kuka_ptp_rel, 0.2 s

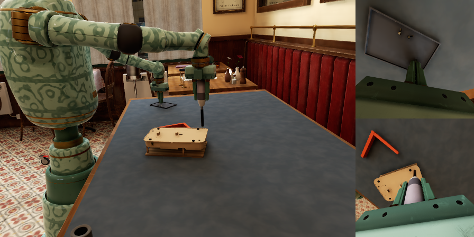R joints 85 14 -87 56 113 -101 3, 592 -117 199, 0 1 -100, 94 -34 0, 33. L joints 31 59 -41 59 93 -79 70, 405 571 15, 0 0 -100, -84 55 0, 2. Torso joints 374. Base. Camera 474 -1170 465, 2 95 -31, 100 -4 -6

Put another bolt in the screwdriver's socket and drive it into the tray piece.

R: PTP_REL {A1 -0.28, A2 -0.19, A3 0.05, A4 -0.67, A5 -0.31, A6 0.31, A7 -0.60}
R: GRIP(23.5)
L: GRIP(0.0)
